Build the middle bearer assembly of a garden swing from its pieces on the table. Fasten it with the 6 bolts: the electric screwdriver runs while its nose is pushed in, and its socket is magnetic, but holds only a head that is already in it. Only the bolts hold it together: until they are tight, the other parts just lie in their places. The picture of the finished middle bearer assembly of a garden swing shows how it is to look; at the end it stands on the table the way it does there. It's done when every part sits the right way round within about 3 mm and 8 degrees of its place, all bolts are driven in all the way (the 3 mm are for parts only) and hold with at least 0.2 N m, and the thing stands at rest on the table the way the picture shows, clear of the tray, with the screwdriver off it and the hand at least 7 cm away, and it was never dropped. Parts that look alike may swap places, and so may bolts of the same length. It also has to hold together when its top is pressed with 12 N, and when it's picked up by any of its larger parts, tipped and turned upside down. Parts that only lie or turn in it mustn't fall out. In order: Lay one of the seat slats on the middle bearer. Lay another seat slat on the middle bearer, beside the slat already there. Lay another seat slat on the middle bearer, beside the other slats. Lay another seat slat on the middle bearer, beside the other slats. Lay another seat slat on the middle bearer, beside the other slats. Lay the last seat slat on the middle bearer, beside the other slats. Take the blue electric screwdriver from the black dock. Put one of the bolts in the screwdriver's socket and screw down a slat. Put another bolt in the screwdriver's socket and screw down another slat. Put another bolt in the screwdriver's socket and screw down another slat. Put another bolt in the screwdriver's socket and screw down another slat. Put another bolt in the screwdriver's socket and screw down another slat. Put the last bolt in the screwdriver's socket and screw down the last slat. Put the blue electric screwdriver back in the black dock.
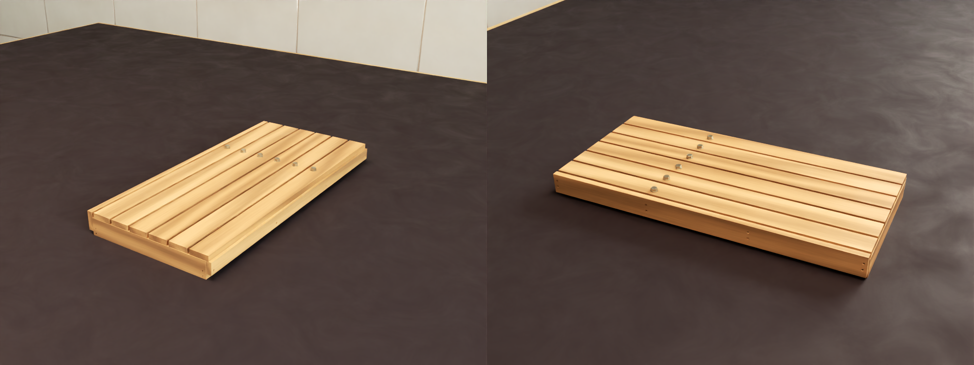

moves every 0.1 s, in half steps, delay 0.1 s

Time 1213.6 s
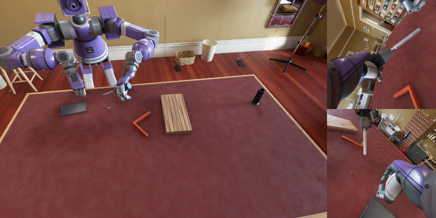C547 R386668432500600500548501412002t518535606i518559608m506544574r490540566e298617447 L453654415525582448562527573000t519432614i522426625m505458621r487439621e482625527

Lm500506497 B505534480
Lm500508495 B505535479
Lm500507496 B506536478
R502500500 Lm500505498 B506536479
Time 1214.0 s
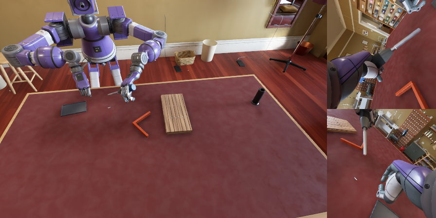C547 R393668434500600501543501410002t518535606i518559608m506544574r490540566e306617454 L459654412522582447567527569000t519432614i522426625m505458621r487439621e495625522

Lm500503499 B506536479
Lm500504498 B505534479
Lm500507495 B505534479
Lm500509494 B505531481
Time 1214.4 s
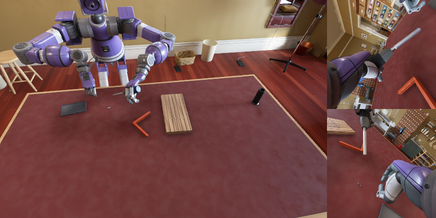C547 R401668435500600500537501407002t518535606i518559608m506544574r490540566e315617461 L465654409518582445571527565000t520432615i522426625m506457622r487439621e508625516

Lm500507496 B504528483
Lm500503500 B504525485
Lm500501501 B503522487
Lm500504498 B502518490
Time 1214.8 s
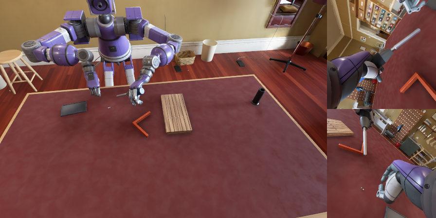C547 R406668435500600501532501405002t518535606i518559608m506544574r490540566e323617466 L470654406515582444575527561000t519432614i522426625m505459621r487439621e518625511

Lm500507495 B502513492
Lm500506496 B502508495
hold
Lm500504498
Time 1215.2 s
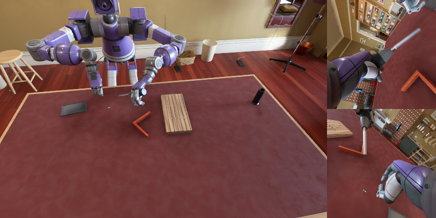C547 R409668436500600500529501404002t518535606i518559608m506544574r490540566e326617468 L472654405514582444576528559000t519432614i522426625m505459620r487439621e523625508

Lm500505497
hold
Lm500505498
Lm500503499
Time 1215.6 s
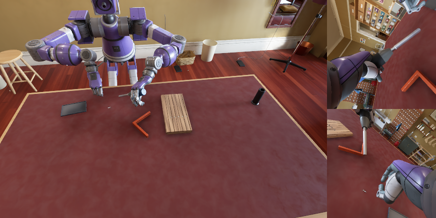C547 R409668435500600501529501404002t518535606i518559608m506544574r490540566e326617468 L472654405514582444576527559000t519432614i522426625m505459620r487439621e523625508

hold
Lm500506497
Lm500508495
Lm500508496
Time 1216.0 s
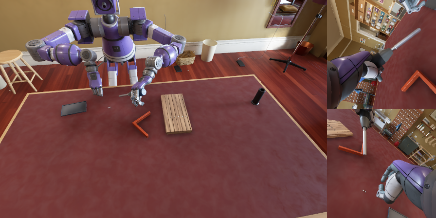C547 R409668435500600501529501404002t518535606i518559608m506544574r490540566e327617468 L472654405514582444576527559000t519432614i522426625m505458621r487439621e523625508

Lm500504498
R500502500 Lm500501500
R498514500 Lt502480485m500503499
R496530500 Lm500505498
R494552500
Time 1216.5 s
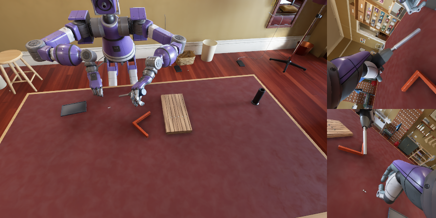C547 R409669435500600500529501404002t518535606i518559608m506544574r490540566e326618468 L472654405514582444576527559000t519432614i522426625m505457621r487439621e523625508

R492570501 Lm500507496
R490576501e495536508 Lm500508495
R490572501500502500500 Lm500507496
R490554501 Lm500504498
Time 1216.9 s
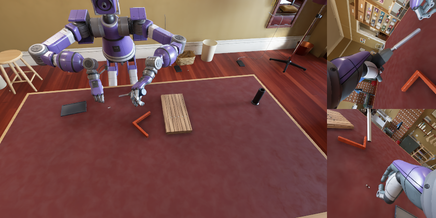C547 R408683436499600501529501404002t518535606i518559608m506544574r490540566e326625470 L472654405514582444576527559000t519432614i522426625m505458621r487439621e523624508

R492536501 Lm500503499
R496516500 Lm500505498
Lm500508495
hold
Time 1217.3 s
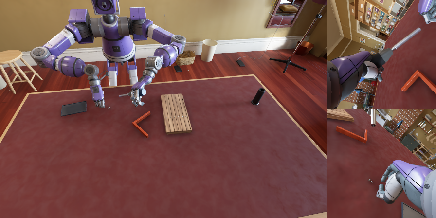C547 R406692436499600501529501404002t518535606i518559608m506544574r490540566e325630471 L472654405514582444576527559000t520432614i522426625m506457622r487439621e523624508

Lm500505497
R500500500 Lm500501500
Lm500502500
Lm500504499
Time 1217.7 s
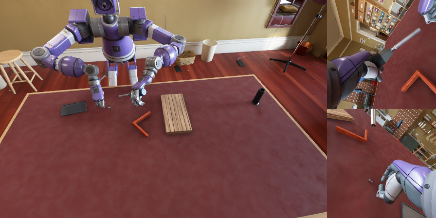C547 R406692435499600501529501404002t518535606i518559608m506544574r490540566e325630471 L472654405514582444576527559000t518432614i522426625m504458621r487439621e523624508

Lm501503499
Lt503481486m501505497
Lm500509494
Lm500507496
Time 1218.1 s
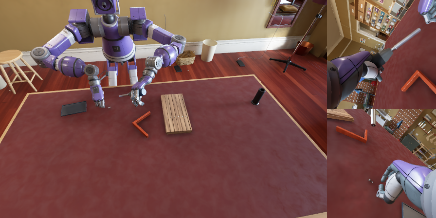C547 R406692435499600501529501404002t518535606i518559608m506544574r490540566e325630471 L472654405514582444576527559000t519432614i522426625m504457621r487439621e523624508

Lm501502500
Lm500502499
Lm500506497
hold
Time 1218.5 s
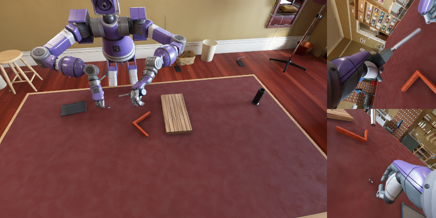C547 R406692436499600501529501404002t518535606i518559608m506544574r490540566e325630471 L472654405514582444576527559000t519432614i522426625m504457621r487439621e523624508

Lm501504499
Lm500504498
Lm500507496
Lm500510493
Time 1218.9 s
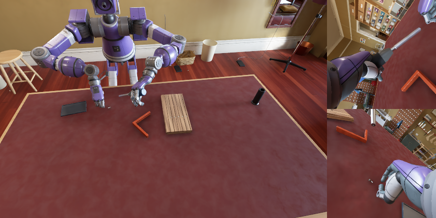C547 R406692435499600501529501404002t518535606i518559608m506544574r490540566e325630471 L472654405514582444576527559000t521432615i522426625m506457622r487439621e523624508

hold
R506502500 Lm500505497
R518508501498498500500 Lm500501501
R526514502
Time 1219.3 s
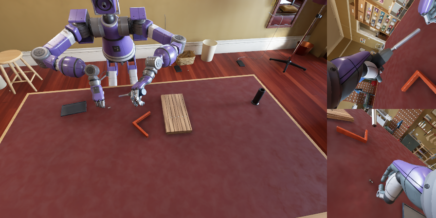C547 R407692435499600500529501404002t518535606i518559608m506544574r490540566e326630471 L472654405514582444576527559000t519432614i522426625m505459620r487439621e523624508

R530518502500498500500e529508486 Lm500503499
R526522500 Lm501505497
R514522499 Lm501504497
R504520502 Lt502481486m501503499
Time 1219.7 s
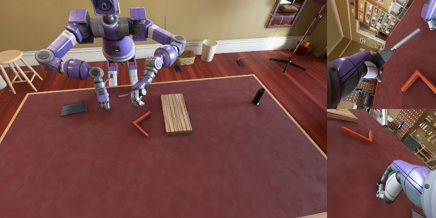C547 R413697436499600500530500405002t518535606i518559608m506544574r490540566e331632468 L472654405514582444576527559000t519432614i522426625m504458621r487439621e523625508

R500516502
R500512500 Lm501503499
R502510500 Lm501505496
R502510502t500499500i500501500 Lm501507496
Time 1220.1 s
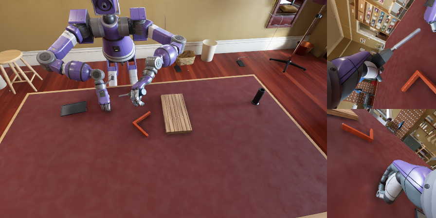C547 R413699435499600500530500405001t518535606i519558607m506544574r490540566e332634468 L472654405514582444576527559000t519432614i522426625m505457622r487439621e523625508

hold
Rt500501500i500500501 Lm501505498
Rt500503499i500498500m500500499r500500498 Lm501504498
Rt501505498i501496499m500500497r500500497 Lm501503498
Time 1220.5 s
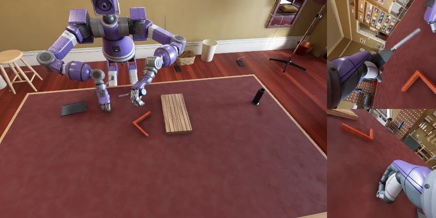C547 R413700435500600500530500405001t517535605i519558606m506544574r490540566e332635468 L472654405514582444576527559000t519432614i522426625m504458621r487439621e523625508

Rt501505498r500500497 Lm501502499
Ri500497500m500500497r500500497 Lm501503499
Rt500502500m500500497r500500497 Lm501506497
Rt500502500i500498501m500500497r500500497
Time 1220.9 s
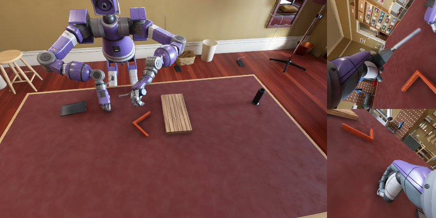C547 R414700435500600500530500405000t518540604i519555605m506544570r490540562e332635468 L472654405514582444576527559000t519432614i522426625m505457622r487439621e523625508

Rm500500497r500500497
Rt500501500m500500497r500501497 Lm501504498
Ri500499501m500500497
Rt500500501i500500501m500501498r500501499 Lm501503498
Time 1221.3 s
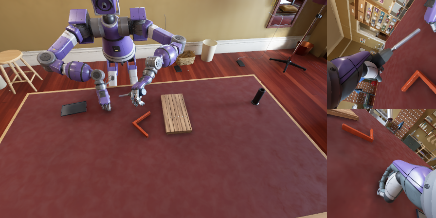C547 R414700435500600500530500405000t518540604i519554605m506544566r490541558e332635468 L472654405514582444576527559000t519432614i522426625m504458621r487439621e523625508

Rm500500501r500501501
Rt500502499i500498500m500500501
R496506504
Rt500503499i500497500m500500499r500500499
